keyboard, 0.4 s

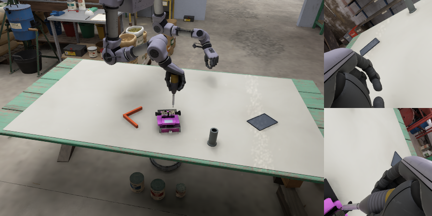R 71 603 1028, 1 96 -28, 91 11 40, 26, tips 15 25 124, 22 67 125, 5 64 125, -12 60 122, -31 61 110. L 337 707 1473, 7 98 -16, -40 18 90, 1, tips 16 -34 109, 22 -58 110, 5 -43 74, -11 -40 66, -27 -38 59. Base. Camera 827, 1 58 82, 100 -1 0

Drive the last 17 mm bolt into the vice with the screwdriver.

R> d1 f1 x15
